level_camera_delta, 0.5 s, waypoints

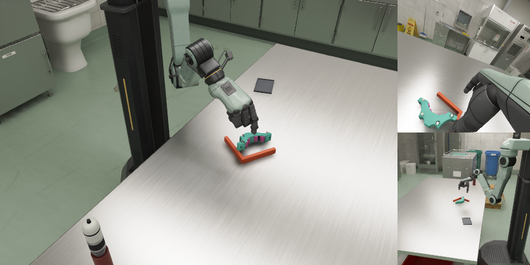R 134 652 858, 22 97 4, 58 -9 -81, 58, tips 19 2 150, 20 105 150, 8 53 90, -13 48 80. Base. Camera 1542, -1 63 78, 100 1 0

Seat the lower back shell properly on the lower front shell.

R502524503500500500476t500515499i500479500m500500500r500500500 B500500500
